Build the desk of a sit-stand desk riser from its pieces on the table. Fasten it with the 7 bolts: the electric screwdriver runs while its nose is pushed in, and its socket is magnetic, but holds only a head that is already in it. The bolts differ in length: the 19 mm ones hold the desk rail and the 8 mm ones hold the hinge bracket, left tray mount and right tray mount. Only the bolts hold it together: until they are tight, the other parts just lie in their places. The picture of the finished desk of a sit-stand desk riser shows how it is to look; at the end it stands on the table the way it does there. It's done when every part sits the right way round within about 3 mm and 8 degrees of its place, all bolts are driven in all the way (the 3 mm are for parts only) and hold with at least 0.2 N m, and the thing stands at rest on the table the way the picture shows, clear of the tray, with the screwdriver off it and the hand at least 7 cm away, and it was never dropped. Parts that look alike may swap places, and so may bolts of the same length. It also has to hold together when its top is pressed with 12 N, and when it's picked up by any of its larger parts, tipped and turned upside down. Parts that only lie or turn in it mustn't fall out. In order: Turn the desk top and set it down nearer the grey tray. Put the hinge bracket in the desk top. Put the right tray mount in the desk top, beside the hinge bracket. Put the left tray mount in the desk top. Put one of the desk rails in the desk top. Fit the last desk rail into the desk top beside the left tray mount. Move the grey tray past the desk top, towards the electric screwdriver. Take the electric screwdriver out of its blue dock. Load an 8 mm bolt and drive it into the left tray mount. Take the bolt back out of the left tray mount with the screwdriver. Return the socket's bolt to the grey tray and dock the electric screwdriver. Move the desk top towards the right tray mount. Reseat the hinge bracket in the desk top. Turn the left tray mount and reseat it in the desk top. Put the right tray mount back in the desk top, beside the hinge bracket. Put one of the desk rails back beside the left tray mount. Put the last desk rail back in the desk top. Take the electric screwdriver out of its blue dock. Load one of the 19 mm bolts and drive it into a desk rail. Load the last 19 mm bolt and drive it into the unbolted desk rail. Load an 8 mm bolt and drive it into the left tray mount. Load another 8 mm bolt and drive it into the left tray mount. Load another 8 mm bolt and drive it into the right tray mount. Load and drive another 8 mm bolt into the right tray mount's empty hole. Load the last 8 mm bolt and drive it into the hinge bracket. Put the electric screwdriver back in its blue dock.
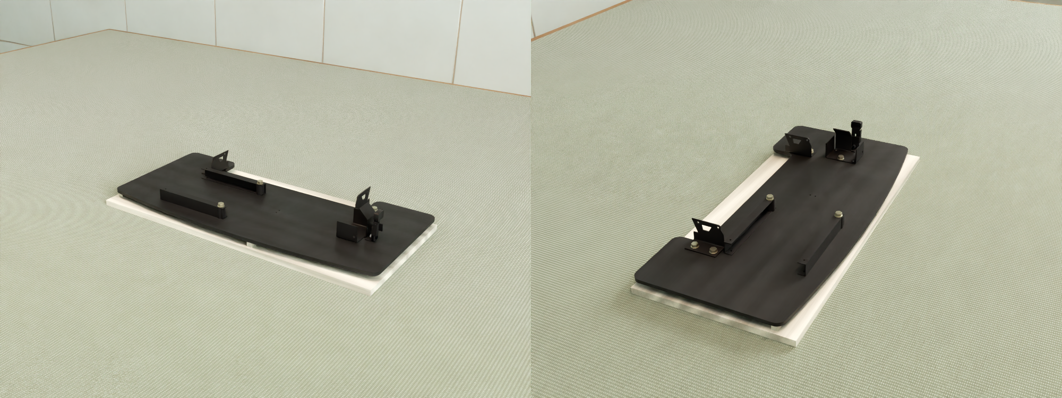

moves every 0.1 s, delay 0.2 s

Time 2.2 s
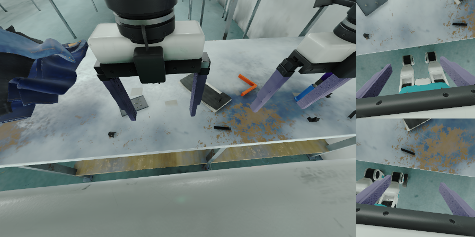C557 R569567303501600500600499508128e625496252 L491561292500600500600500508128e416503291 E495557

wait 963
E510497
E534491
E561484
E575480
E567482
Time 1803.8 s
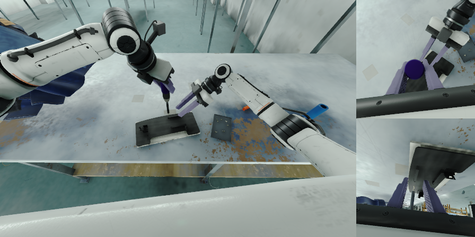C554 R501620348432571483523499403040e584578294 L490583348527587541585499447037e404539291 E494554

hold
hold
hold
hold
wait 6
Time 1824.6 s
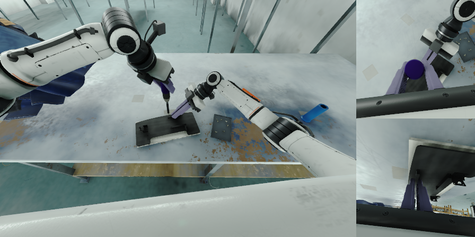C554 R494627346432571484522499403006e579581294 L490583348527587541585499447037e404539291 E494554

hold
hold
hold
hold
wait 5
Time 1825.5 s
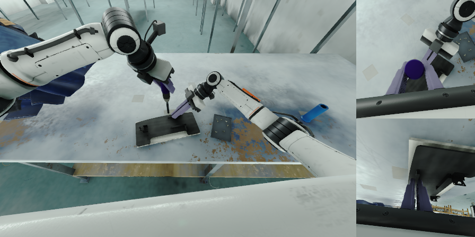C554 R494627346432571484522499403006e579581294 L490583348527587541585499447037e404539291 E494554

hold
hold
hold
hold
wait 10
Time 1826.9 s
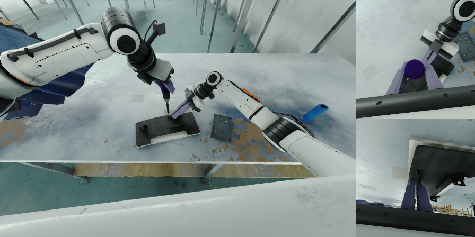C554 R494627346432571484522499403006e579581294 L490583348527587541585499447037e404539291 E494554

hold
hold
hold
hold
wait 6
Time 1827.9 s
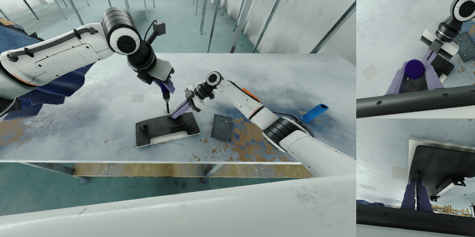C554 R494627346432571484522499403006e579581294 L490583348527587541585499447037e404539291 E494554

R500499499500499500500
hold
R500500500500499500500
R500500500
hold
R500500499
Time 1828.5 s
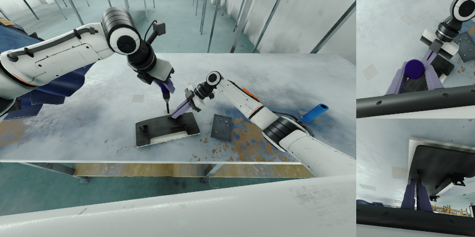C554 R494627346432571483524499403006e579581294 L490583348527587541585499447037e404539291 E494554

hold
hold
hold
hold
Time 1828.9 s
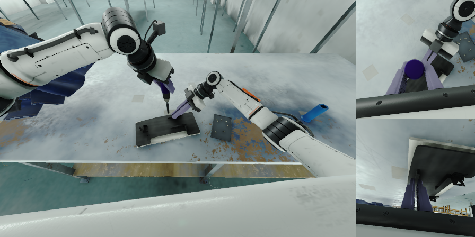C554 R494627346432571483524499403006e579581294 L490583348527587541585499447037e404539291 E494554

hold
hold
hold
hold
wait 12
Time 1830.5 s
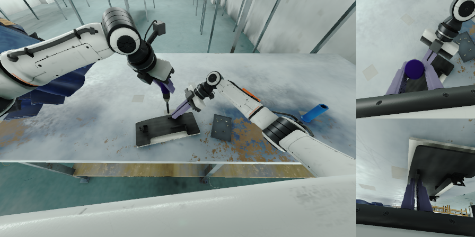C554 R494627346432571483524499403006e579581294 L490583348527587541585499447037e404539291 E494554

hold
hold
hold
hold
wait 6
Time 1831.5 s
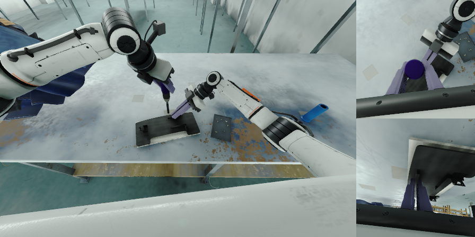C554 R494627346432571483524499403006e579581294 L490583348527587541585499447037e404539291 E494554

hold
hold
hold
hold
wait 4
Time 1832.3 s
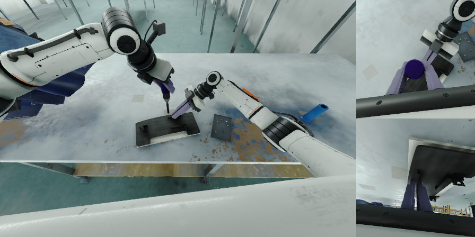C554 R494627346432571483524499403006e579581294 L490583348527587541585499447037e404539291 E494554

hold
hold
hold
hold
hold
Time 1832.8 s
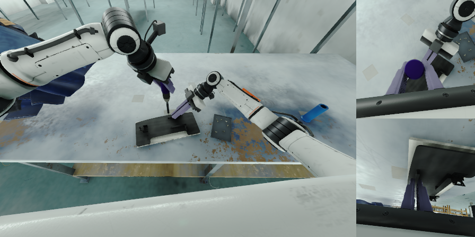C554 R494627346432571483524499403006e579581294 L490583348527587541585499447037e404539291 E494554

hold
hold
hold
hold
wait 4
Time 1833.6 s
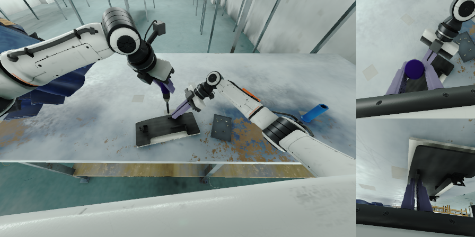C554 R494627346432571483524499403006e579581294 L490583348527587541585499447037e404539291 E494554

hold
hold
hold
hold
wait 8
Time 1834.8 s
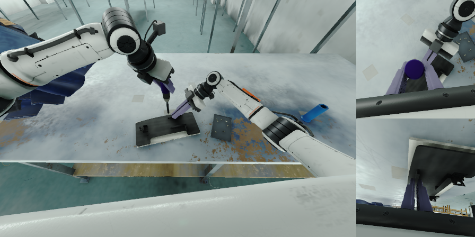C554 R494627346432571483524499403006e579581294 L490583348527587541585499447037e404539291 E494554

hold
hold
hold
hold
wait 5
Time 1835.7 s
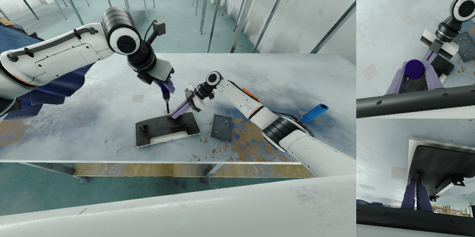C554 R494627346432571483524499403006e579581294 L490583348527587541585499447037e404539291 E494554

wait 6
R500500501
hold
hold
hold
hold
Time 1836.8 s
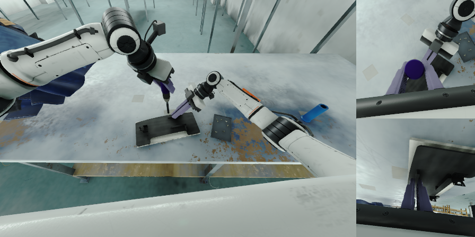C554 R494627346432571482524499403006e579581294 L490583348527587541585499447037e404539291 E494554

hold
hold
hold
hold
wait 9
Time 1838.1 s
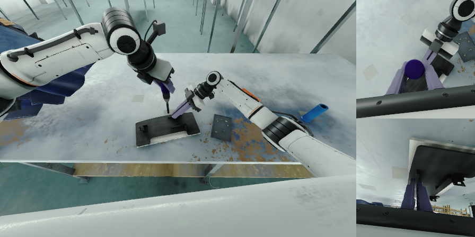C554 R494627346432571482524499403006e579581294 L490583348527587541585499447037e404539291 E494554

hold
hold
hold
hold
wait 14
